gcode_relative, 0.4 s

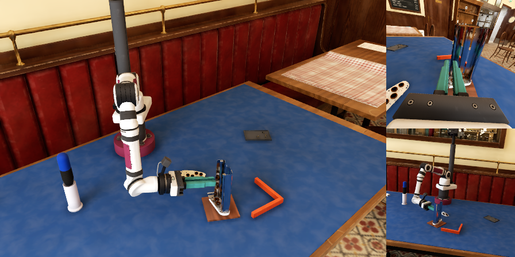R 335 -300 89, 96 27 -10, 27 -96 1, 8. Camera 354 -1134 804, -8 85 -52, 100 9 0

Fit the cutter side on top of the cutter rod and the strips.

G91 G1 X-14.6 Y-4.0 Z5.3 A-1.2 B4.1 C-0.2 S9.0
